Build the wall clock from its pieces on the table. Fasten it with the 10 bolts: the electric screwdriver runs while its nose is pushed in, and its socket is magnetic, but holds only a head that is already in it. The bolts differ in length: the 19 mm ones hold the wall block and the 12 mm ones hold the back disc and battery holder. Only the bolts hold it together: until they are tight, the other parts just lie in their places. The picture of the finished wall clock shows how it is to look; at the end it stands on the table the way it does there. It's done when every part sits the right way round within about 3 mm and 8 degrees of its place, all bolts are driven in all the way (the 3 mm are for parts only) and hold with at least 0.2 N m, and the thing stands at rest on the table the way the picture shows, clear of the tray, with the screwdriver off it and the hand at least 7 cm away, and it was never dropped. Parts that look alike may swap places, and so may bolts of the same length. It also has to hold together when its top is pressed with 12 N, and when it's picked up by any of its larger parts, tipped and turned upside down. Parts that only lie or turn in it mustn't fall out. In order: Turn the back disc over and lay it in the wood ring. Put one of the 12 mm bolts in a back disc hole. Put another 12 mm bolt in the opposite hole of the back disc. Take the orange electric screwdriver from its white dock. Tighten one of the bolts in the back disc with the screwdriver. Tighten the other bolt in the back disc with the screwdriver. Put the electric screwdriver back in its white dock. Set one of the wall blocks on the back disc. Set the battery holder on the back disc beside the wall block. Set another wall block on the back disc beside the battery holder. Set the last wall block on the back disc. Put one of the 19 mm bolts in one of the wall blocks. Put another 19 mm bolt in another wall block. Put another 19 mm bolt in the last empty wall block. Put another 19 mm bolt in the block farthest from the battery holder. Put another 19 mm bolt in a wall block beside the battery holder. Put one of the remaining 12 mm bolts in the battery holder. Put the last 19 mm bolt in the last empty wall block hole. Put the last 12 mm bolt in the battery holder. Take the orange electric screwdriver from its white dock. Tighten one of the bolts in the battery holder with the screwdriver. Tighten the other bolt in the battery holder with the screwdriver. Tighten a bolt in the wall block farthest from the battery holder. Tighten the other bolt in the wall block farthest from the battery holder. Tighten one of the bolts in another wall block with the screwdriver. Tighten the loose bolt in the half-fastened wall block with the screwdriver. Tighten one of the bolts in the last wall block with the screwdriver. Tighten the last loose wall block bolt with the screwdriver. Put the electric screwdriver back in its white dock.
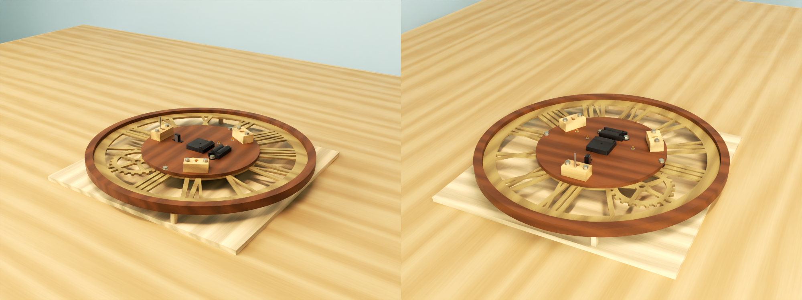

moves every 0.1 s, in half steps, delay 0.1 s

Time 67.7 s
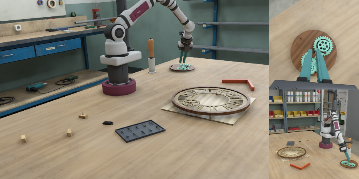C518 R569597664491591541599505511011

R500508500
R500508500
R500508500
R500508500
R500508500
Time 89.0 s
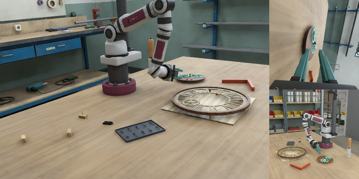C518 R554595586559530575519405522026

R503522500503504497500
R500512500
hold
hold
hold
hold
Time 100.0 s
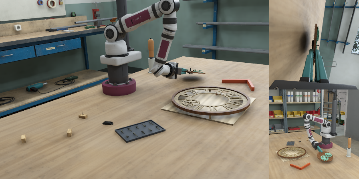C518 R561591593561527574517404520004

R501444498
R503456500
R502472501505502504500
R502486501513506516500
R500496500527510530500
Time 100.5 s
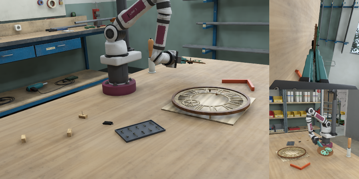C518 R561578593561527574519404520004

R501500498540516545500
R501500498550520559500
R500500500557524569500
R500500500564526577500
R502500501567528580500
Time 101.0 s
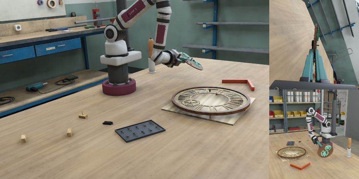C518 R561578593561527575559422480004

R502500501567528580500
R500500500568528581500
R500498500567528582500
R500498500567530582500
R500500500567530582500
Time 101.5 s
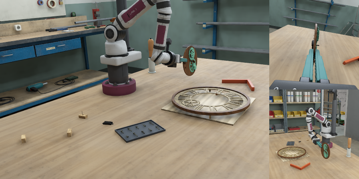C518 R561578593560526575577504437004

R500500500568528581500
R500500500567528580500
R500500500562526576500
R500500500557524569500
R500498500549520557500
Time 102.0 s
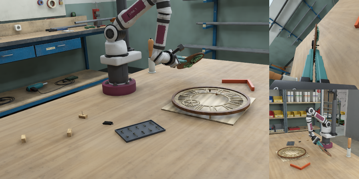C518 R561578593561526575527582450004

R500498500538516546500
R500500500530512537500
R498508499523510526500
R497520500514506514500
R496536502511502506500
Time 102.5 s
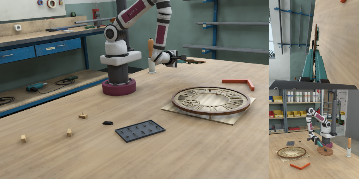C518 R561578593561525575485597480004

R497552503512502502500
R497560500512504502500
R497560500510502503500
R497552500506502502500
R499540502
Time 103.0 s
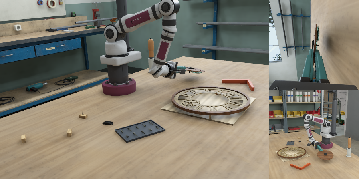C518 R560591593562519576481598490004

R500526500
R500512500
hold
hold
hold
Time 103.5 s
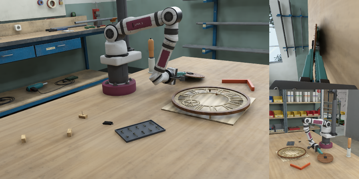C518 R560597593563519576481598491004

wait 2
R503500500
R503504500
R500506500
R500508500
R500508500
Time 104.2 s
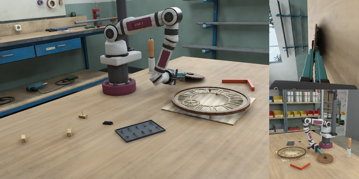C518 R560598593562519576481598491004

R500510500
R500510500
R500510500
R502498501
R502494501499500502490
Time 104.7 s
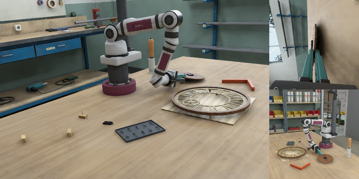C518 R560600593562518576481598492005

hold
R500500500500500500500
hold
R500500500500500500515
R500500500500500500513
hold
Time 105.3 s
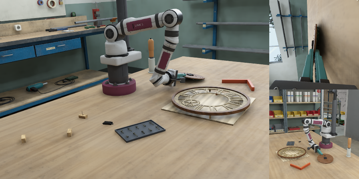C518 R561599593562519576481598492004

hold
hold
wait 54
R492498491
R482496478
R476486473500496500500
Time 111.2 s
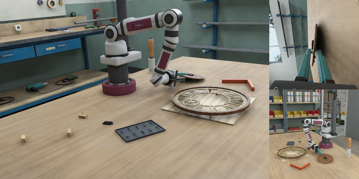C518 R560599593562519576481598492017

R473474473503490500504
R477460484503480500500
R486448499503470503500
R492446507502462501500
R495452509499460502500
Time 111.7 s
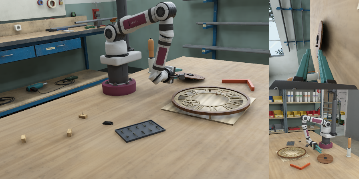C518 R554591588552518583481598490021

R497464507493462502500
R498472506489462501504
R498476506487464500500
R499480507486464502500
R501486506483466502500
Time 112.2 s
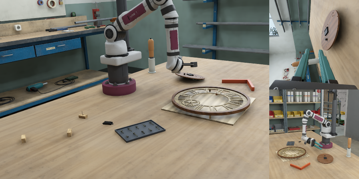C518 R553582590521525594485596477025

R503490505480468502504
R503492505479470504500
R505492504478470502500
R506494505476470504500
R508498506475472503505
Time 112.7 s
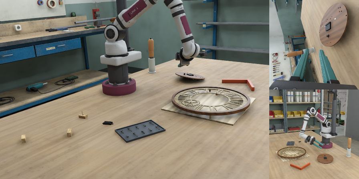C518 R554579591492543590492590457029

R508500506475474503500
R509502505473474501500
R511504506472476503500
R512506507470476502503
R514508508469478500500
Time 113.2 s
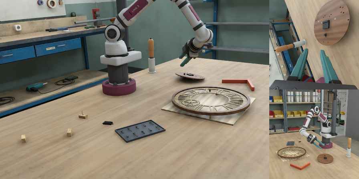C518 R556579593470562572503576436034

R514508511469480500500
R516510513469480500500
R518512512467480499500
R518514512467482496500
R519516515467484496505
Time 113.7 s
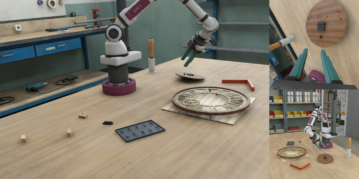C518 R560582595458579544517555418037

R520518516465484495500
R522522518467484494500
R522526520466484491497
R524528522466486491500
R522530523468488489500
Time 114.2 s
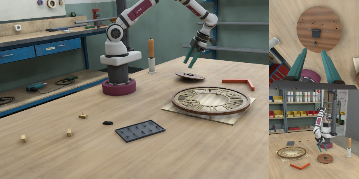C518 R566587600457590511532527409042

R521532525470488489500
R516528521476490491500
R511522514485494493500
R506514505491496495500
hold
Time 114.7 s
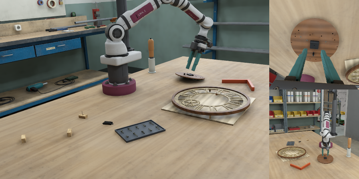C518 R570594605464592485542502409039

hold
hold
hold
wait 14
R500502500
R502504501
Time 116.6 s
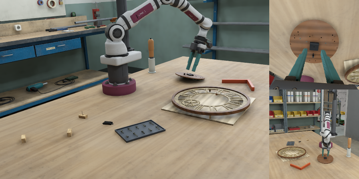C518 R571595605465592484543500410039

R502508501
R500508500
R500508500
R502508501
R502510501
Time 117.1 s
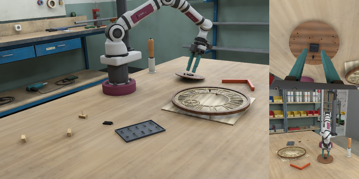C518 R571597606465592484543500410039

R500510500
R500508500
R500506500
R500508500
R500508500
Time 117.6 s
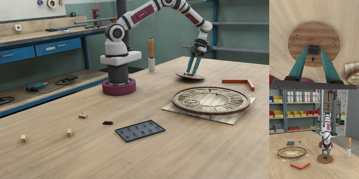C518 R571599606465592484543500410039

R500508500
R500508500
R500506500
hold
hold
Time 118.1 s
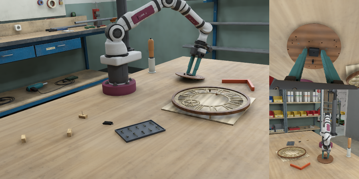C518 R571601606465592484543500410039

hold
hold
R500500500500500500461
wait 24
R500490500
R498474499
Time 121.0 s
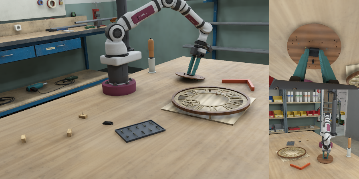C518 R571601606465592484543500410028

R498458483500506500500
R498446455500514497500
R498446429498522496500
R499452415498528496500
R500462408498530496500
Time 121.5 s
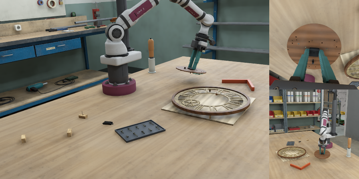C518 R571589595466593488532499405028

R500468405497532495500
R501474403497532495500
R501480403497532495500
R501486403497532495500
R501490400498532493500
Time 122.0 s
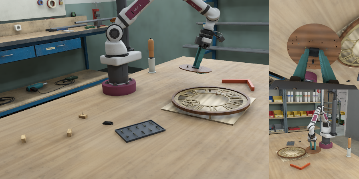C518 R571582571469595497503498400028

R499492399498532493500
R499496399498532493500
R499500399497534495500
R499504399497534495500
R502510399496532492500
